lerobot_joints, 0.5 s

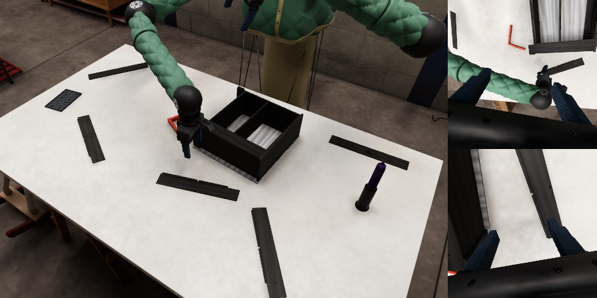R joints 80 14 -91 76 -98 85 -36, 870 81 908, -2 0 -100, 99 14 -2, 75. L joints 93 46 -65 113 110 -95 45, 672 128 1316, 0 -36 -93, 45 83 -32, 93. Torso joints 719. Base. Camera 1524 628 1758, -59 -38 -71, -54 84 0
{"right_j1.pos": 80.3, "right_j2.pos": 14.5, "right_j3.pos": -90.8, "right_j4.pos": 76.0, "right_j5.pos": -98.0, "right_j6.pos": 84.8, "right_j7.pos": -36.3, "right_grip.pos": 68, "left_j1.pos": 92.9, "left_j2.pos": 46.3, "left_j3.pos": -64.6, "left_j4.pos": 113.0, "left_j5.pos": 109.8, "left_j6.pos": -94.5, "left_j7.pos": 44.8, "left_grip.pos": 85, "t1.pos": 719.2, "forward.pos": 0.0, "left.pos": 0.0, "turn_left.pos": 0.0}

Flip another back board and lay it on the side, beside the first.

{"right_j1.pos": 77.1, "right_j2.pos": 11.0, "right_j3.pos": -92.0, "right_j4.pos": 61.3, "right_j5.pos": -98.4, "right_j6.pos": 80.4, "right_j7.pos": -54.8, "right_grip.pos": 68, "left_j1.pos": 84.5, "left_j2.pos": 52.1, "left_j3.pos": -58.5, "left_j4.pos": 117.0, "left_j5.pos": 112.4, "left_j6.pos": -83.4, "left_j7.pos": 23.7, "left_grip.pos": 77, "t1.pos": 719.3, "forward.pos": 0.0, "left.pos": -0.2, "turn_left.pos": 0.0}
